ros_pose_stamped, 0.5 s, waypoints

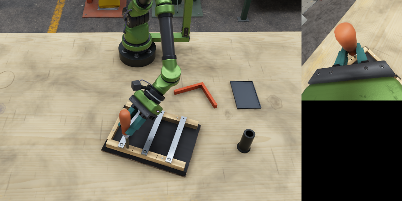R 521 -20 158, 50 -64 -59, -79 -61 -1, 29. Camera 1101 52 983, -64 1 -77, 1 100 0
pose: {position: {x: 0.5212, y: -0.0197, z: 0.1576}, orientation: {x: 0.799, y: -0.392, z: 0.410, w: 0.198}}
gripper: {position: 0.0292}

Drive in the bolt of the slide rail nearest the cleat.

pose: {position: {x: 0.5166, y: -0.0388, z: 0.1857}, orientation: {x: 0.800, y: -0.392, z: 0.409, w: 0.198}}
gripper: {position: 0.0000}
